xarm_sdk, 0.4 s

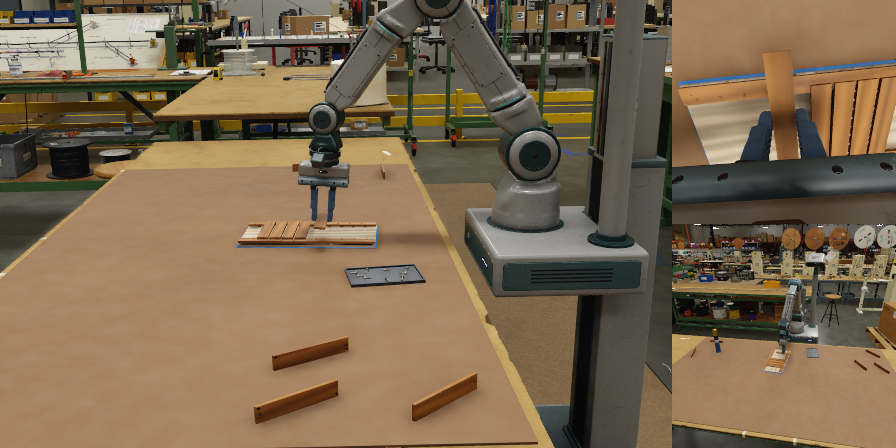R 504 -67 66, 7 0 -100, 99 -8 7, 24. Base. Camera 481 1630 547, 0 -96 -28, -100 1 -2
arm.set_servo_cartesian([504.3, -67.0, 66.1, 176.2, -0.2, 85.2])
arm.set_gripper_position(189)
base.move(0.0, 0.0, 0.0)

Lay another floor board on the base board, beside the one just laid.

arm.set_servo_cartesian([521.1, -110.8, 47.4, 176.1, -0.1, 85.2])
arm.set_gripper_position(158)
